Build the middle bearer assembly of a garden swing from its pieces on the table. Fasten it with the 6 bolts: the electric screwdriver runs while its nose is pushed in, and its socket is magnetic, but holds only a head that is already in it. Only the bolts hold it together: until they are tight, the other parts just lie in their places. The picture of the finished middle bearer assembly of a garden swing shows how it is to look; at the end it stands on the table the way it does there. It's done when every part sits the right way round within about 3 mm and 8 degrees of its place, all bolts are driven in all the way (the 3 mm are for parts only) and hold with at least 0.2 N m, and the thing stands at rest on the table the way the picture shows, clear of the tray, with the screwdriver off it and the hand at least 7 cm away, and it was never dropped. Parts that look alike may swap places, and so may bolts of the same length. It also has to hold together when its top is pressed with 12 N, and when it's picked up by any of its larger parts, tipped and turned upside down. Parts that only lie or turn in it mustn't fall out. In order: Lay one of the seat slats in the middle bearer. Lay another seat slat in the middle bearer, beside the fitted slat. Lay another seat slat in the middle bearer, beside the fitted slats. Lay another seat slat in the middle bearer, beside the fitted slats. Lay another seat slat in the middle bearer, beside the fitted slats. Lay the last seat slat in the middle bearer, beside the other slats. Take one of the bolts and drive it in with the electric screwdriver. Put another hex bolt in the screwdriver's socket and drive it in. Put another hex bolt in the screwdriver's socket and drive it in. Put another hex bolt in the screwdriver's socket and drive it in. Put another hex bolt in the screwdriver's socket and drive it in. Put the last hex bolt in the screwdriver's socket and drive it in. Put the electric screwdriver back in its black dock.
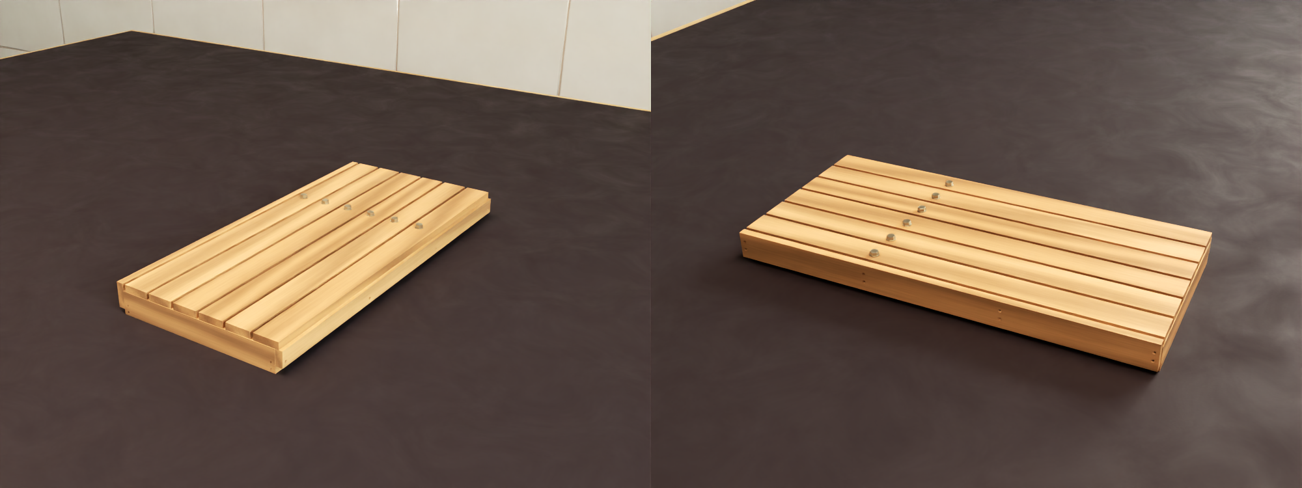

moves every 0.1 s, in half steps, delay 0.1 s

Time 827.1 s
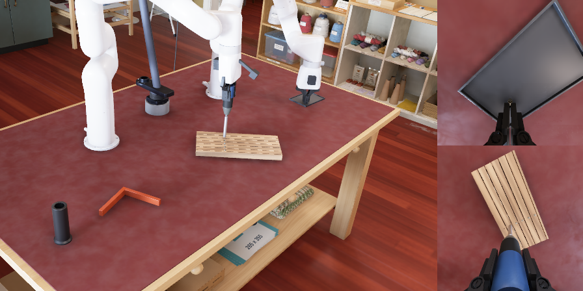C530 R525673647506600496460499408035e420581636 L618718748501600495600500504002e544585756

R498512500
hold
hold
hold
hold
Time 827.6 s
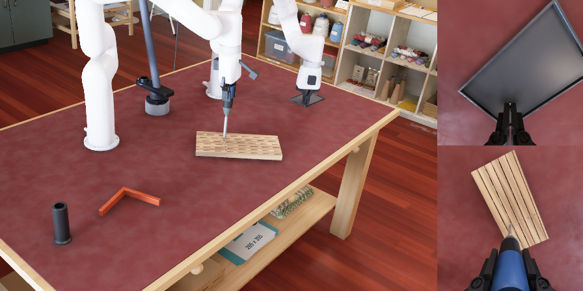C530 R525673647506600496460499409035e420581636 L618718748501600495600500504002e544585756

hold
hold
R498510500
hold
hold
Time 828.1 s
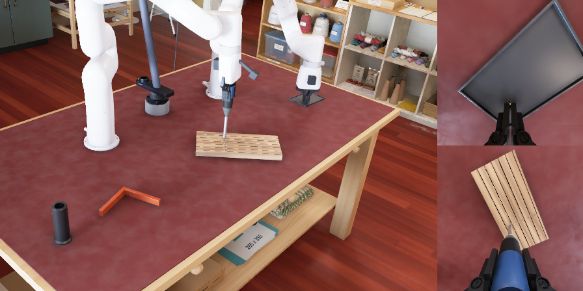C530 R525673647506600496460499408035e420581636 L618718748501600495600500504002e544585756

R498512500
hold
hold
hold
hold
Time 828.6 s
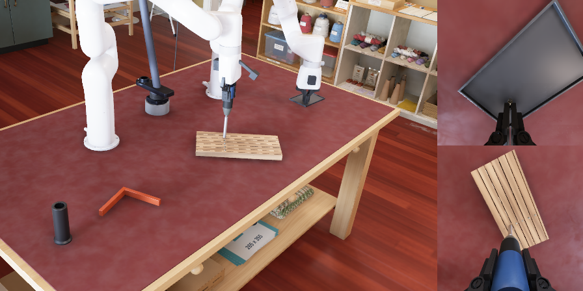C530 R525673647506600496460499409035e420581636 L618718748501600495600500504002e544585756

hold
hold
hold
R500512500
hold
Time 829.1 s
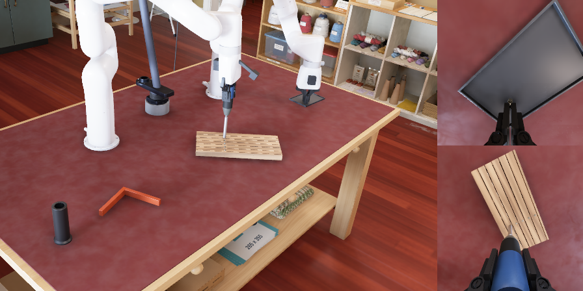C530 R525673647506600496460499408035e420581636 L618718748501600495600500504002e544585756

R498512500
hold
hold
hold
hold
